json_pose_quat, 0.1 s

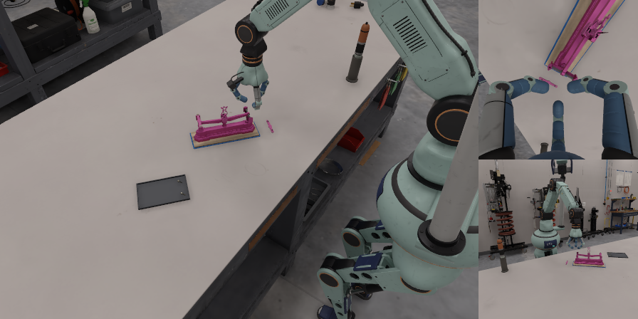R 516 12 120, -1 -2 -100, 80 -61 0, 32, tips 0 -24 132, 21 12 133, -21 12 132. Base. Camera -11 782 836, 41 -55 -73, -80 -60 -1
{"arm": {"position": [0.516, 0.012, 0.120], "rotation": [0.004, 0.896, 0.444, -0.010], "gripper": 0.032, "thumb": [0.000, -0.024, 0.132], "index": [0.021, 0.012, 0.133], "middle": [-0.021, 0.012, 0.132]}, "base": [0.000, 0.000, 0.000]}

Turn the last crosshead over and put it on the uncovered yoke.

{"arm": {"position": [0.522, 0.000, 0.129], "rotation": [0.002, 0.896, 0.443, 0.001], "gripper": 0.034, "thumb": [0.000, -0.025, 0.132]}}
